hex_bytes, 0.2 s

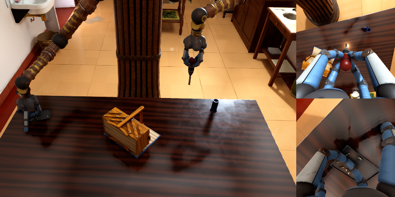R -767 1216 1187, -9 100 -1, 99 9 12, 0, tips 0 -11 162, 133 0 167, 0 9 163, -137 0 166. L 271 803 1236, 0 100 0, 85 0 53, 28, tips 0 23 177, 22 0 177, 1 -24 178, -24 0 178. Base. Camera 1982, 1 66 75, 100 -2 0

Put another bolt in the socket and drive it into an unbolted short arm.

800800800800800800FFF8008008007F480080C800800800800800800800800800800800800EF6800800800800800800800800800800800800800800800
